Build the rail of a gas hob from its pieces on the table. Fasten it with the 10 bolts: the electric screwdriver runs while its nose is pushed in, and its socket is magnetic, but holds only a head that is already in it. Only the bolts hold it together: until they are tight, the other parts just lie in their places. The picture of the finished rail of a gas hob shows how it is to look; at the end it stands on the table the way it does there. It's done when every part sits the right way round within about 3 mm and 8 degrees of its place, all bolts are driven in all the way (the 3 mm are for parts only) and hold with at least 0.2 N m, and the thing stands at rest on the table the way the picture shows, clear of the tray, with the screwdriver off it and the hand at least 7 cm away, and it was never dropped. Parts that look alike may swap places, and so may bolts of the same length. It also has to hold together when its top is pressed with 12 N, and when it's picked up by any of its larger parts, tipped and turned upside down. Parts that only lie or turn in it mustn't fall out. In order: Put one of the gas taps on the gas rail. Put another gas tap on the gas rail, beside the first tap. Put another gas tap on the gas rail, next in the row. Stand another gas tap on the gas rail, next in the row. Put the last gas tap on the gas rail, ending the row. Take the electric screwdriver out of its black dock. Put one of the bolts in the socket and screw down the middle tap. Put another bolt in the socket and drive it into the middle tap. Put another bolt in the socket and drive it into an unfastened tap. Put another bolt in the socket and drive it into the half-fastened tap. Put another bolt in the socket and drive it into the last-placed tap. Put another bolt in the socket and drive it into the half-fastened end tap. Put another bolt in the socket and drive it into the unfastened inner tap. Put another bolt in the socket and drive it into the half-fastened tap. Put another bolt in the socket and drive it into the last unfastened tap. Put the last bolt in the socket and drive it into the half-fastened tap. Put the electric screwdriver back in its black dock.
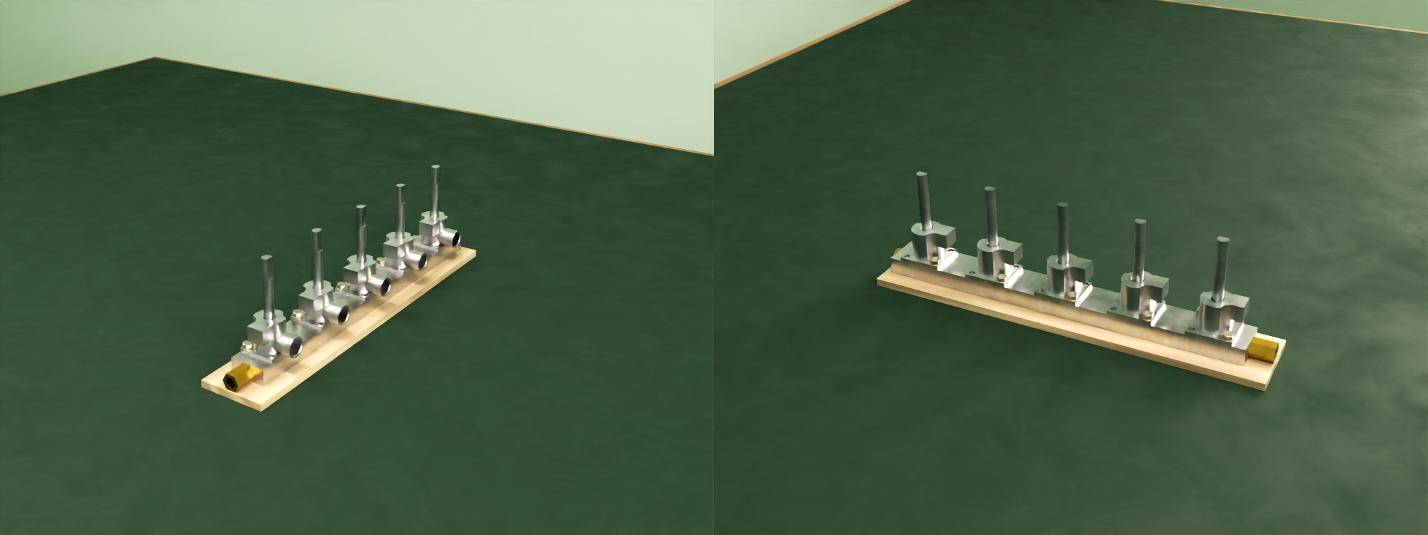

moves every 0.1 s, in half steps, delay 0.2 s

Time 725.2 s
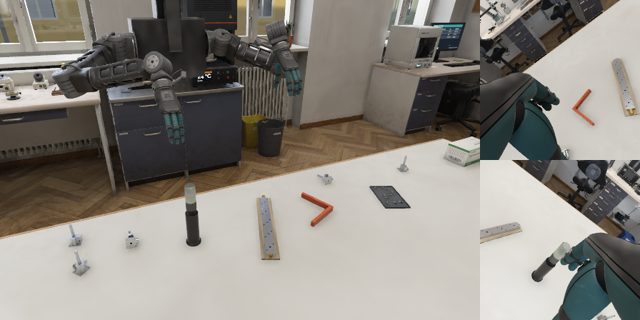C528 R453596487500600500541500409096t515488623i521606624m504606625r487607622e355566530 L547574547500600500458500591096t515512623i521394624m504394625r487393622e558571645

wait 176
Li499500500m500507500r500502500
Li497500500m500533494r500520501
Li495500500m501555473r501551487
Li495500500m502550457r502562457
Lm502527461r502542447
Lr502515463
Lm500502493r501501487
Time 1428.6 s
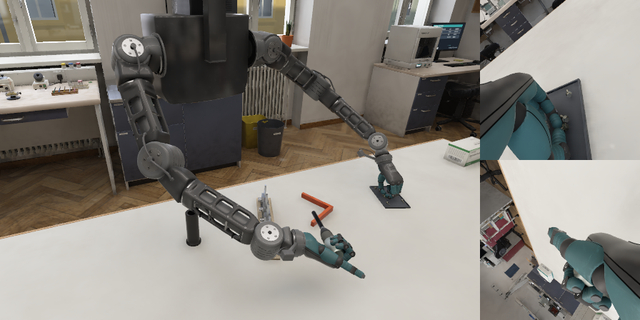C528 R577625395586451512550586490000t565596580i522533566m505531560r489532565e452598440 L651671507503600493467507594000t517462606i519447607m507457574r490460566e588582589

Lt502492495i502509495m500500497r500500498
L497506502t502488493i502512492r500500497
L497500502t501492496i501509495m500500497r500500497
L497492502t500494498i501506497m500500497r500500497
L500482500t501497499i499504498m500500497r500500497
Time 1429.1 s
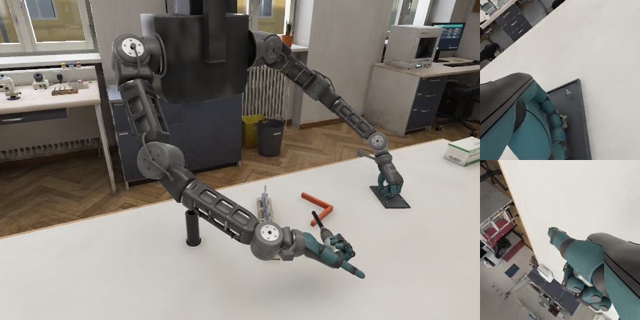C528 R577625395586451512550586490000t565596580i522533566m505531560r489532565e452598440 L651671507502600493467507594000t518461605i521448607m507457571r490460563e588582589

L503472501t501499500i497501499m500500497r500500497
L503462501i499502498m500500497r500500497e515464514
L501468502t501499499m500500497r500499498
Lt500497499i500503498r500499498
Lt500498499m500499499r500499499
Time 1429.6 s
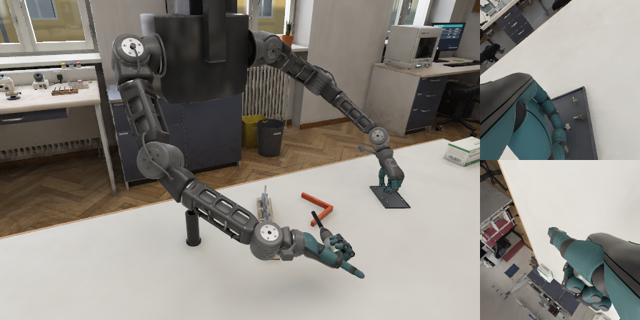C528 R577625395586451512550586490000t565596580i522533566m505531560r489532565e452598440 L651663508503600494467507594000t518461605i519447607m507456566r490459559e591575592

R499500498 Li500503499r500499500
hold
Lm500500501
Li500502499r500500501
Lm500500502
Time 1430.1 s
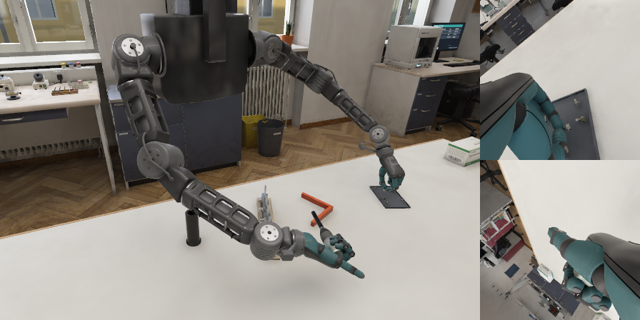C528 R577625395586451512550586490000t565596580i522533566m505531560r489532565e452598440 L651663508502600493467507594000t518462606i519448608m507456566r490458559e591575592

Lr500500501
hold
hold
hold
hold
Lt500498500r500500501
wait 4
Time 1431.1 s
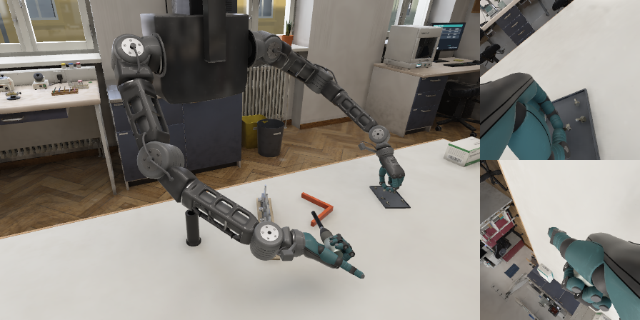C528 R577625395586451512550586490000t565596580i522533566m505531560r489532565e452598440 L651663508502600493467507594000t518461606i519447608m507456567r490458560e591575592

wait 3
L502502499
L502508499
L500516500
L500526500
L500528500
L499524498
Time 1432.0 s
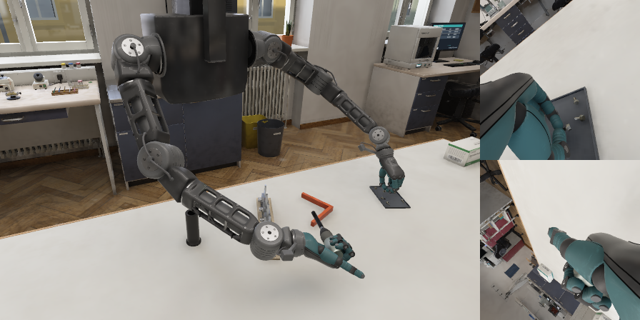C528 R577625395586451512550586490000t565596580i522533566m505531560r489532565e452598440 L651667508502600493467507594000t518461606i519447608m507456567r490458561e590578591

L500516500
hold
hold
hold
hold
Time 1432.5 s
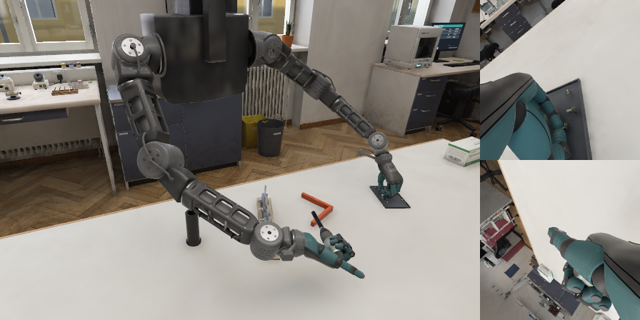C528 R577625395586451512550586490000t565596580i522533566m505531560r489532565e452598440 L651670507502600493467507594000t517461606i519447608m507456567r490458561e589581589

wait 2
Lt500499499i500502499
Lt500499500i500501500
Lt500502500i500498500
Lt500504500i499496500
Lt500504500
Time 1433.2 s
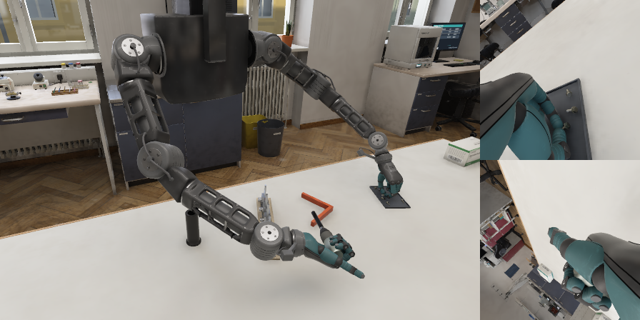C528 R577625395586451512550586490000t565596580i522533566m505531560r489532565e452598440 L651670508502600493467507594000t517462606i519447608m507456567r490458561e589581589

Lt500502500i499496500m500500502r500501502
Lr500501504
Lm500500502r500501504
L500498500i500499500m500500502
L500492500r500500502
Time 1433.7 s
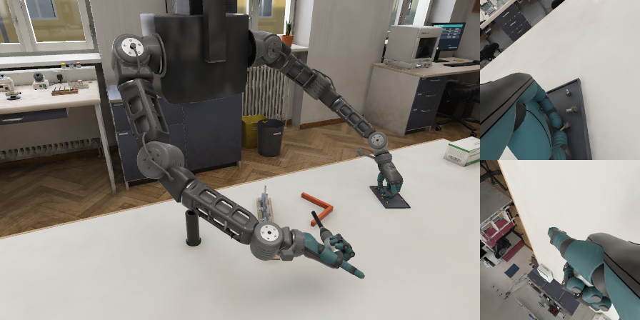C528 R577625395586451512550586490000t565596580i522533566m505531560r489532565e452598440 L651670508502600493467507594001t517465606i518442608m507456569r490459564e589581589

L504486502m499500502
L514478504m499500502
L520474502m500500502
L523478503m500500502
L518488503
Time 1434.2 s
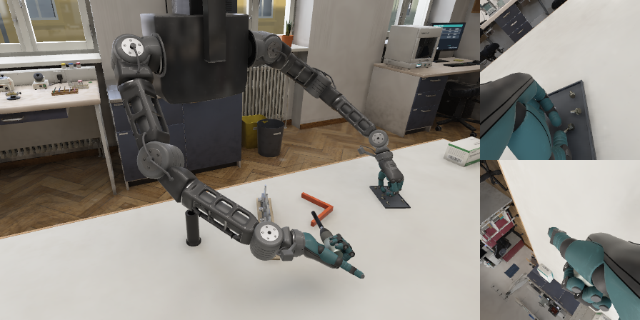C528 R577625395586451512550586490000t565596580i522533566m505531560r489532565e452598440 L653667508502600493467507594002t517465606i518441608m506456572r490459566e590579590

L509494504
L503498501m500500501
hold
hold
hold
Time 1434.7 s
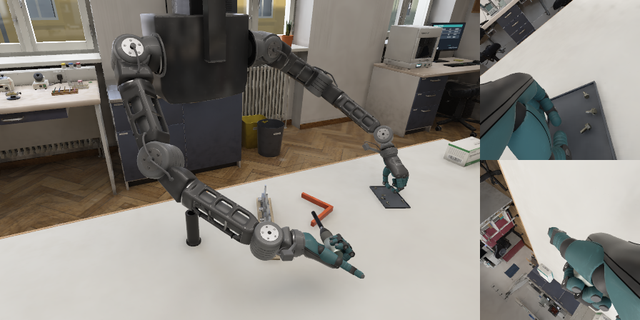C528 R577625395586451512550586490000t565596580i522533566m505531560r489532565e452598440 L656664509502600493467507594002t517465606i518441608m506456574r490459566e590578590

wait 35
L497502499503500501500
L492504498
L484508496505498501500
L476512498508496502500
L477516497508498502500
L484520496506500503500
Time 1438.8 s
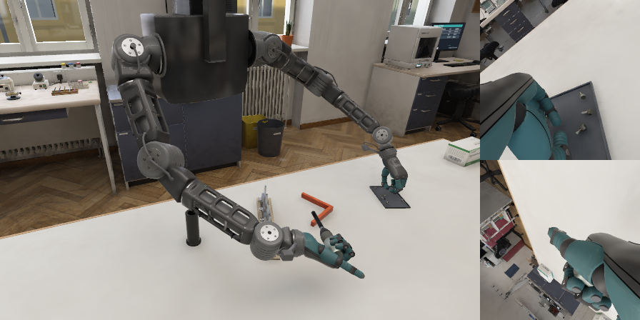C528 R577625395586451512550586490000t565596580i522533566m505531560r489532565e452598440 L652666508501600498466503594002t517465606i518441608m506456574r490459566e591577590

L490520494
L495518496
L499514498
L502510499
hold
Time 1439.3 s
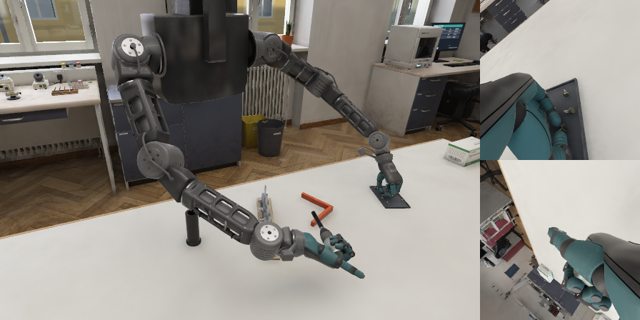C528 R577625395586451512550586490000t565596580i522533566m505531560r489532565e452598440 L650670508500600500466500594001t517465606i518441608m506456574r490459566e591579588

hold
Lt500497500i500502501
Lt500496500i500503501
L498508504i500504501
Lt500497500i500504501
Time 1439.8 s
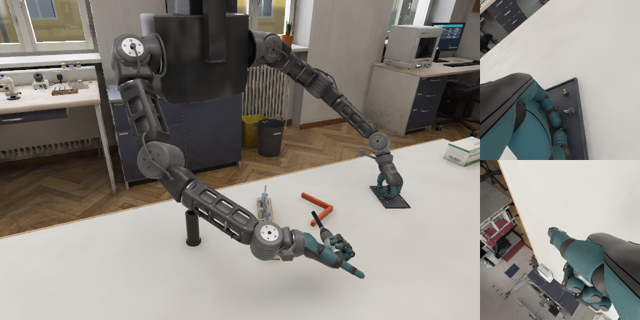C528 R577625395586451512550586490000t565596580i522533566m505531560r489532565e452598440 L650671507500600500466500594000t517462606i519445607m506456574r490459566e591580588

Lt500497500i500504501
Lt501497498i501503499m500500499r500500499
Lt502490493i502509494m500500497r500500497
Lt502484488i503514489
Lt502484489i503514490m500500497r500500497
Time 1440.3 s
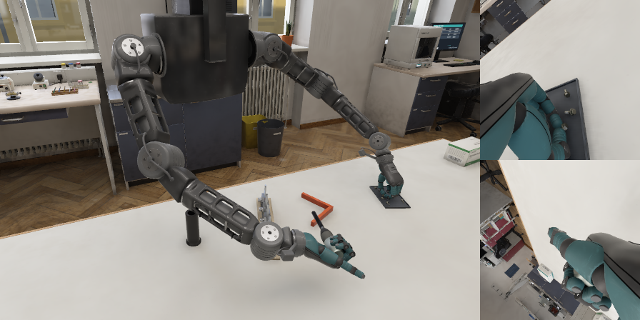C528 R577625395586451512550586490000t565596580i522533566m505531560r489532565e452598440 L651671507500600500466500594000t518461606i519447607m506456573r490459565e590580588

Lt502484490i503515490m500500497r500500497
L496506505t501488494i502512493m500500497
L496502505t501492497i502509496m500500497r500500497
L497494502t500495498i501506497m500500497
L497486499t500498500i500503499m500500497r500499497
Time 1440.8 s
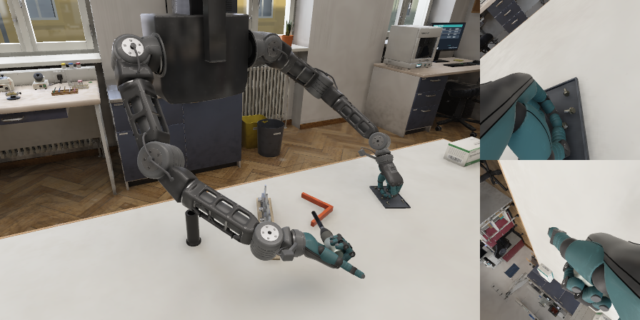C528 R577625395586451512550586490000t565596580i522533566m505531560r489532565e452598440 L650670508500600500466500594000t518460605i519447607m506456568r490459560e591579588

L499476498t500499499
L502466499t501498499i501503498
L502470499r500499500
L502484499t500497499
Lt500498500
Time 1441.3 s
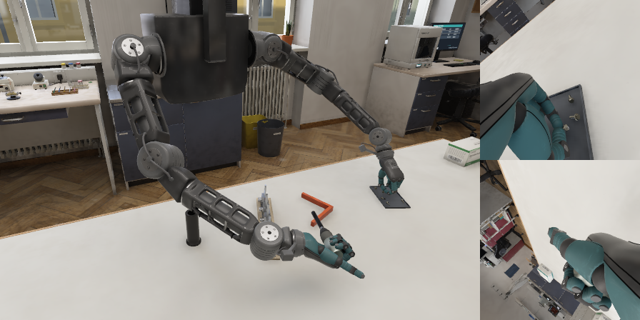C528 R577625395586451512550586490000t565596580i522533566m505531560r489532565e452598440 L650664507500600500466500594000t518461606i519447607m506456565r490458557e592574591

hold
Lm500500501r500501501
Li500502499
L500500500m500500502r500501502
hold
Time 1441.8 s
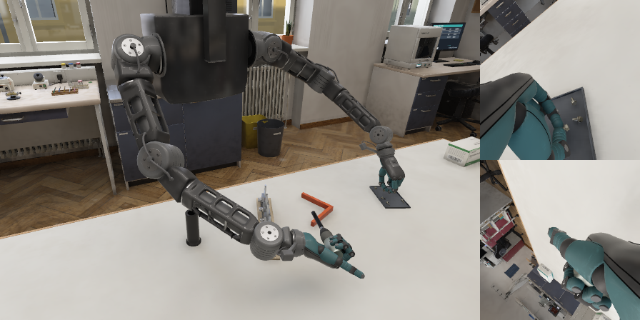C528 R577625395586451512550586490000t565596580i522533566m505531560r489532565e452598440 L650664507500600500466500594000t518460606i519447608m506456566r490458558e592574591

Lt500499499
hold
hold
Lm500500501
hold
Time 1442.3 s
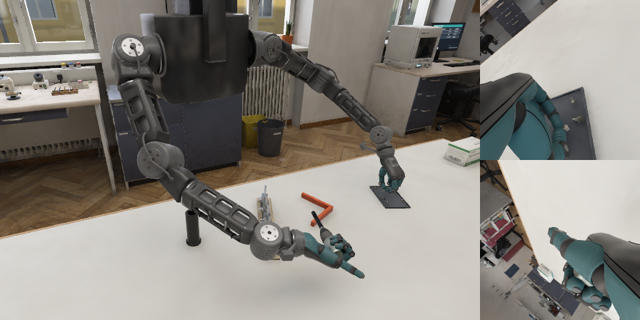C528 R577625395586451512550586490000t565596580i522533566m505531560r489532565e452598440 L650664507500600500466500594000t518461606i519447608m506456568r490459560e592574591

hold
Lt500499500
Lr500500501
hold
hold
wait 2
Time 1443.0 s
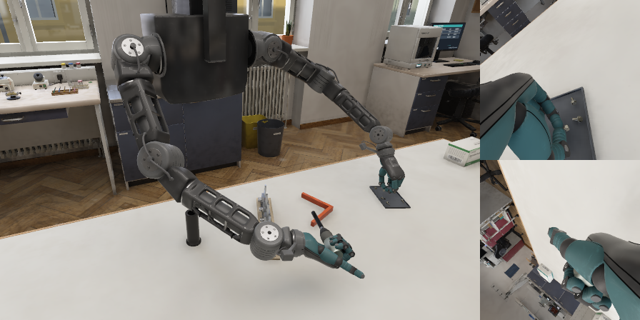C528 R577625395586451512550586490000t565596580i522533566m505531560r489532565e452598440 L650664507500600500466500594000t518461606i519447608m506456568r490459561e592574591

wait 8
L497496499500498500500
L493492495500496500500
L486484492498494501500
L476478486495492503500
L463472480493486504500
L453464471493482504500
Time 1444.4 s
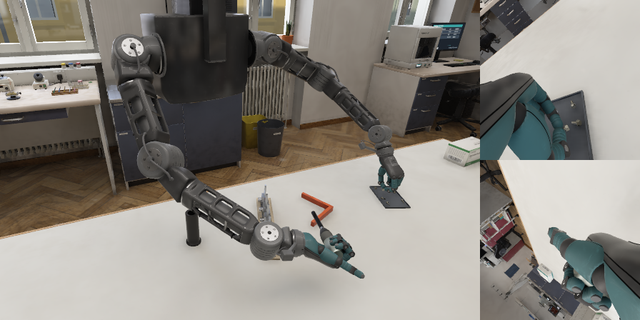C528 R577625395586451512550586490000t565596580i522533566m505531560r489532565e452598440 L648661506499600499462500593000t518461606i519447608m506456568r490459561e593570593

L442458464492480507500
L432456458489478509500
L425458453487474510500
L422462453487470510500i500503498
L418464450487468510500
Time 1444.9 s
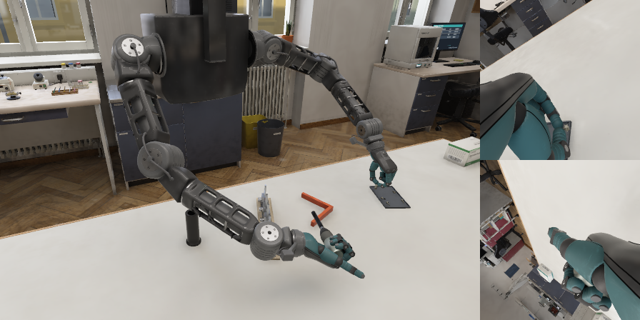C528 R577625395586451512550586490000t565596580i522533566m505531560r489532565e452598440 L633651497495599491447505584000t518461606i519447608m506456568r490459561e593565598

L414466448486468508500
L413470446486470508500
L415474445486470508500
L417478444487468510500e434592466
L416482442485468511500
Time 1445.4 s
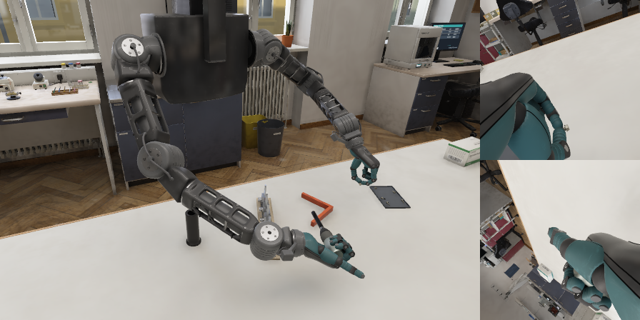C528 R577625395586451512550586490000t565596580i522533566m505531560r489532565e452598440 L607641481492597475422509562000t518461606i519447608m506456568r490459561e577588598

L413488442484468509500
L411498443486468508500t500498499
L410506444487468510500e413568437
L412510447487470510500
L417514449488470507500
